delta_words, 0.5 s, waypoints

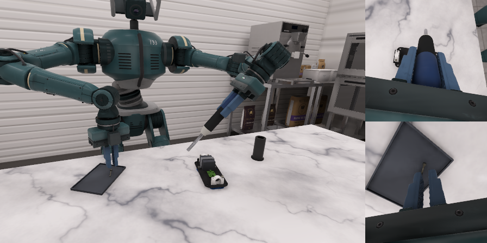R -211 333 583, 1 100 0, 77 0 64, 10. L 127 154 597, -63 78 -4, -11 -3 99, 31. Base. Camera 373, 1 31 95, 100 -4 0

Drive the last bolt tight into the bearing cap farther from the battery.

R left 2 down 8 near 2 cw 9 open 4 L up 1 tipaway 0 close 30 B500500500
